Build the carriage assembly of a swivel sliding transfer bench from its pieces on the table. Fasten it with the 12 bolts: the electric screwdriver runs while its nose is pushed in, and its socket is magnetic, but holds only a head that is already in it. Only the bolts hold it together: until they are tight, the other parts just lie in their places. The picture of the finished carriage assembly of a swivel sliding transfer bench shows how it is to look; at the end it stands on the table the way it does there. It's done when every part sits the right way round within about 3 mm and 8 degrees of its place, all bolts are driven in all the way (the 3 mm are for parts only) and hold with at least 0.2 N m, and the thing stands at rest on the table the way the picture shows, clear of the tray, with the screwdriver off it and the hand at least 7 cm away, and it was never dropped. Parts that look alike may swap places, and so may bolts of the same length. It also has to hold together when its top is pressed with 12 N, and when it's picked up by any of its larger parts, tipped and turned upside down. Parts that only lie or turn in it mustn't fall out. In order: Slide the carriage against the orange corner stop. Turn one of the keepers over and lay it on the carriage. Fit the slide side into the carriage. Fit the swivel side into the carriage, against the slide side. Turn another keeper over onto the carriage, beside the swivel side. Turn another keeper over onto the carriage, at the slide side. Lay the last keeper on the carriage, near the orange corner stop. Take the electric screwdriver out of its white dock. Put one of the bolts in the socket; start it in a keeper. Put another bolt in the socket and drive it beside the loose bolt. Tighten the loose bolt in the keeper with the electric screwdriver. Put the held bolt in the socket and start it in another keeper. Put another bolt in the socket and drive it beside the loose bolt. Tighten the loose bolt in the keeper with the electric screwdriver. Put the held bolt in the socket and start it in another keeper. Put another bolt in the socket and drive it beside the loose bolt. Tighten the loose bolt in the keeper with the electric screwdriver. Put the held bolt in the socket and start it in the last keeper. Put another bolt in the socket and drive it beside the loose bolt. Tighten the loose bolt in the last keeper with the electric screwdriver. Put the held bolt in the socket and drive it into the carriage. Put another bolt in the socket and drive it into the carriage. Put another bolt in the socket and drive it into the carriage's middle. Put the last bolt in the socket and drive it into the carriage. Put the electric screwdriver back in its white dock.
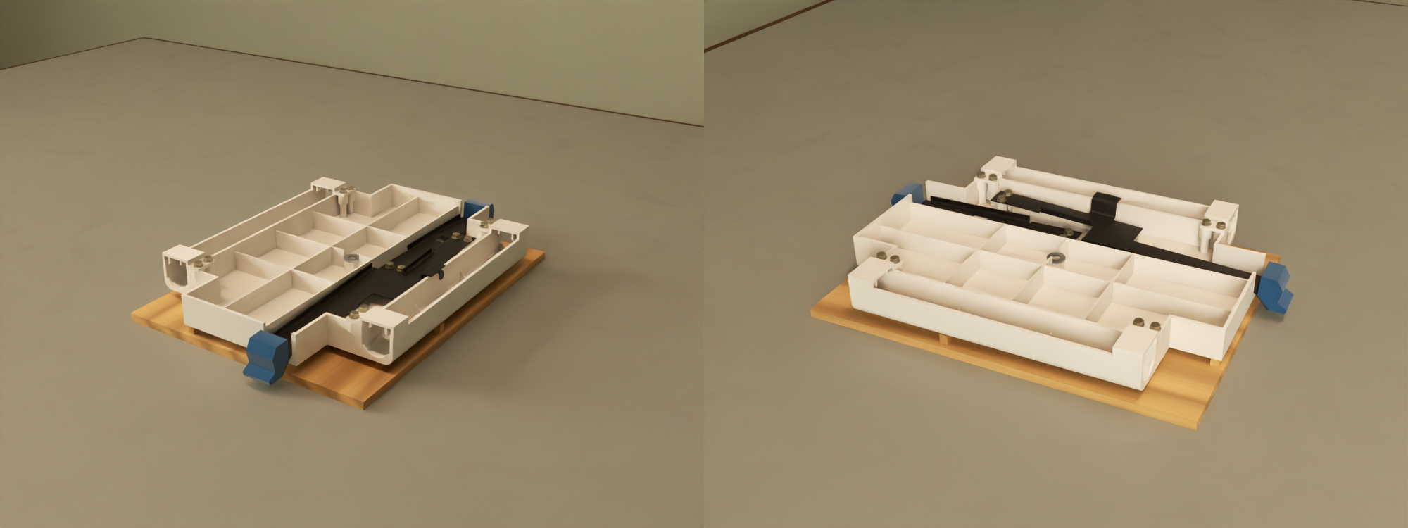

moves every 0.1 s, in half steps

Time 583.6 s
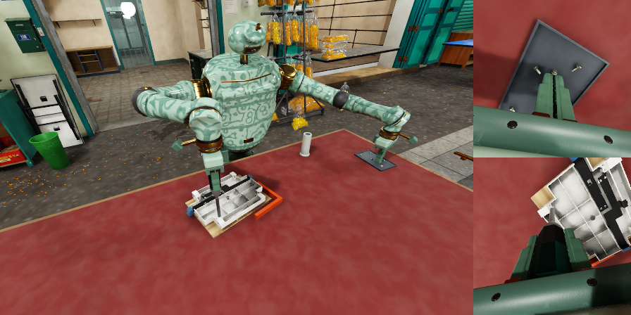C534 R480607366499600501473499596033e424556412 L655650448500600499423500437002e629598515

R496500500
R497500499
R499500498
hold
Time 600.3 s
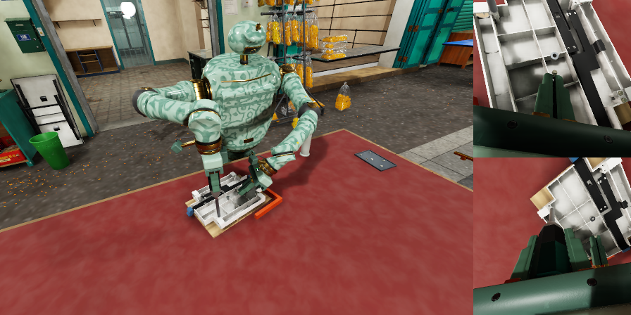C534 R480608366499600502473498596033e424556412 L495642394427568487480498598002e572593462

R499500498
R499492498
R500480500
R501462502
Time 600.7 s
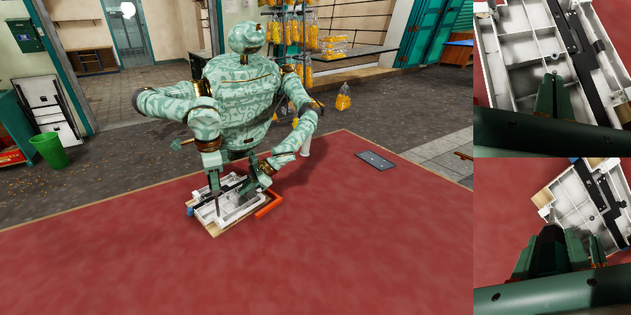C534 R480605366499600502473498596033e424556412 L495642394427568487481497598002e572593462

R503458501 L501504497
R504468500 L499496498
R510480506500500496500 L501476497
R520486519501500490500 L504452500
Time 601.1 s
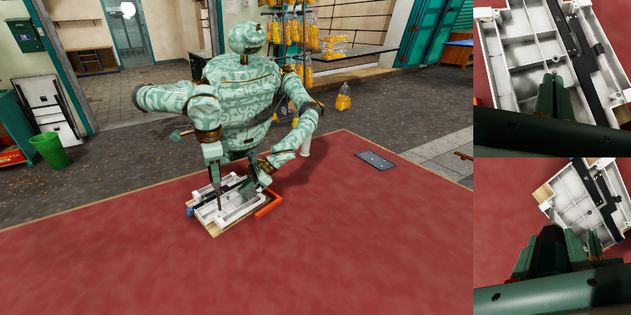C534 R482600367501600502473499596033e425553413 L495638393428568487480498598002e572591461

R542486541503500477500 L525450504
R563486558506500466500 L551462508499500498500
R576480565507500459500e473510509 L575480510501500497500
R581474569507500457500 L593494513502502496500e565492520
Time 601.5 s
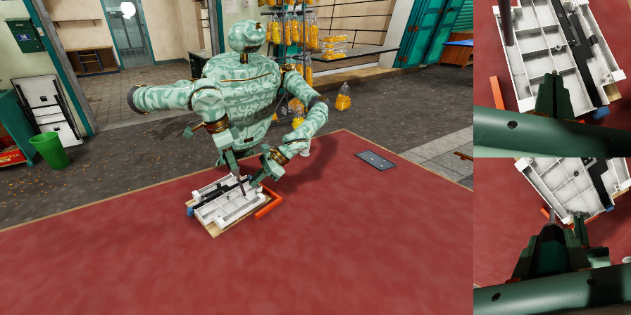C534 R496595379527596505473503596033e420554414 L508631394429570487480499598002e582586463

R580474571509500456500e475518505 L600502517501502495500
R579484565510500457500 L599506512501500495500e563500526
R568488553508500465500 L596498510502500496500
R548500544504500475500 L587496515501502495500
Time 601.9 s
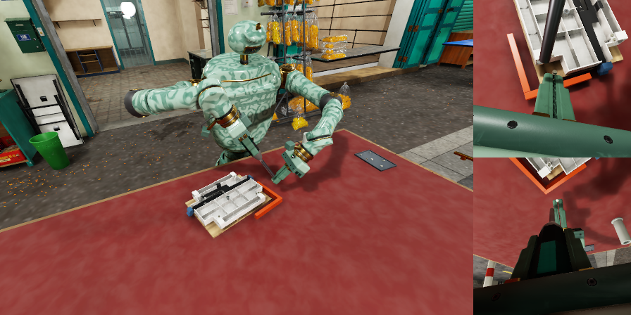C534 R512593392552585510474505596033e416557415 L530632397432572487480498598002e596585469

R532514523 L569502508
R517514506 L544500500
R506508503 L521498500
R499500505499500498500
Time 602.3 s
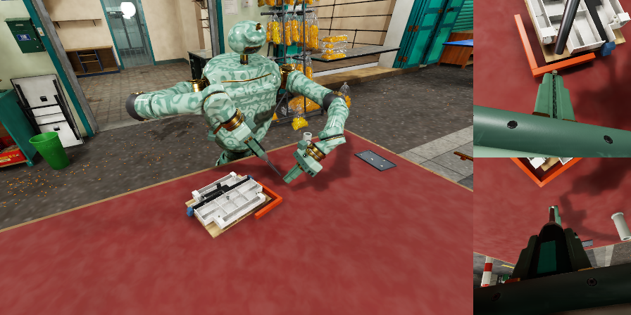C534 R516595394555583511474505596033e417560414 L538632398433573488481498598002e601585472

hold
hold
R500498500
hold
hold
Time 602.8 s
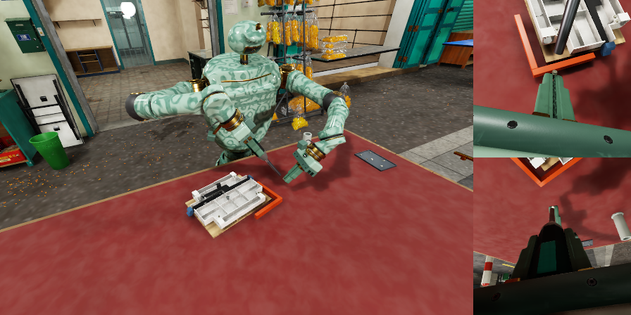C534 R515595394556582510474505596033e416560415 L538632398433573488481498598002e601585472

hold
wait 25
R502500503
R505504504
R508510507
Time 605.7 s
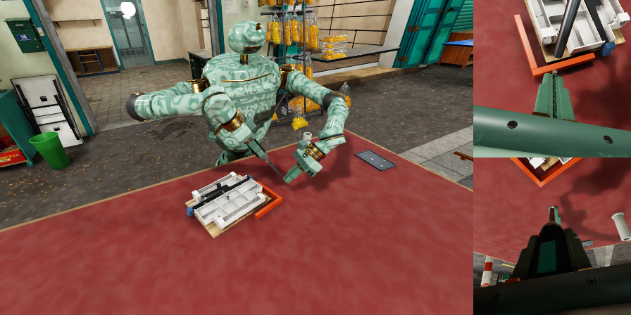C534 R516596394556582510474505596033e417561414 L538632398433573488481498598002e601585472

R511514507
R511514507
R509512504
R506506503
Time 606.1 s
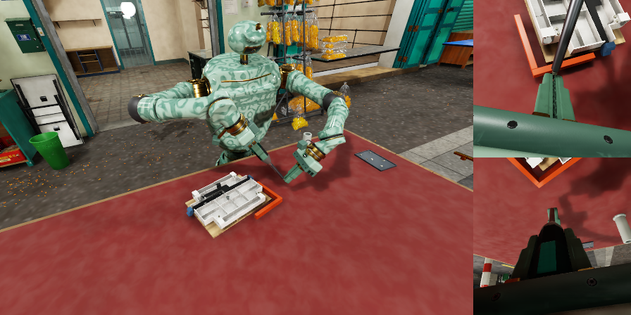C534 R519600395556582510474505596033e418562414 L538632398433573488481498598002e601585472

R503502501
R501500502
L499496503
R499498503500500500500 L499496503
L499496503500500500500
hold
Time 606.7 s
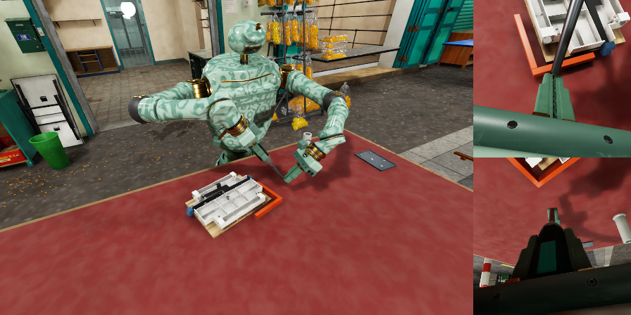C534 R519600395556582511474505596033e418563413 L538632398433573488480498598002e601585472

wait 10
R500500500
R500502500
R501502502498498501500
R499500503496496500500 L498496501
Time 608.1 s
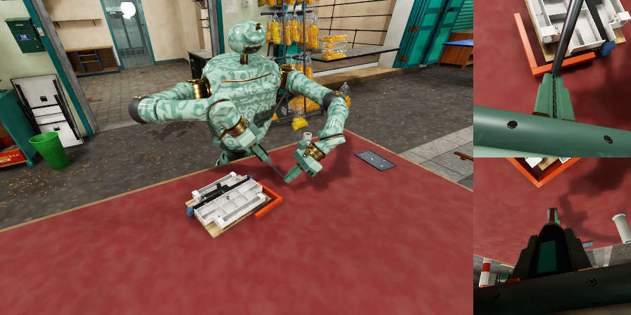C534 R519601395556582511473505596033e419563413 L538632398433574488480498598002e601585472

R501498502490488499500
R501498502483478498500
R502498503480472498500
R502498503480470498500
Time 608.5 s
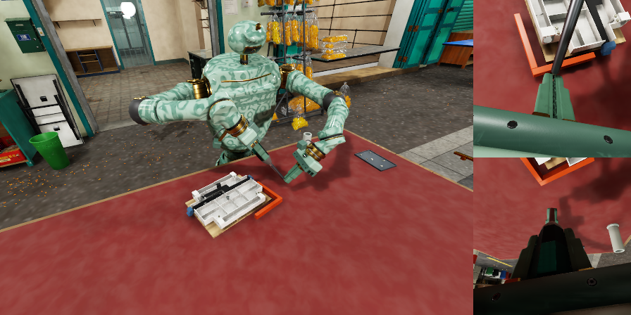C534 R519601396556582511460516590033e419564413 L538632398433574488480498598002e601585472

R501500502480470498500
R501500502479470496500
R501500502479470496500
R501500502477470497500
